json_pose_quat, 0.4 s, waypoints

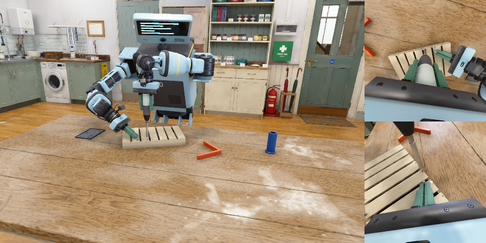R 598 9 55, -1 79 -61, 100 1 0, 2. L 596 72 202, -1 -1 -100, 1 -100 1, 35. Base. Camera 1623 489 491, -93 -22 -31, -24 97 2
{"right": {"position": [0.598, 0.009, 0.055], "rotation": [0.312, -0.631, -0.639, -0.309], "gripper": 0.002}, "left": {"position": [0.596, 0.072, 0.202], "rotation": [0.003, 1.000, 0.003, -0.003], "gripper": 0.035}, "base": [0.000, 0.000, 0.000]}

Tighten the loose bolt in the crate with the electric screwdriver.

{"right": {"position": [0.565, -0.008, 0.076], "rotation": [0.312, -0.632, -0.640, -0.307], "gripper": 0.000}, "left": {"position": [0.559, 0.049, 0.218], "gripper": 0.025}}
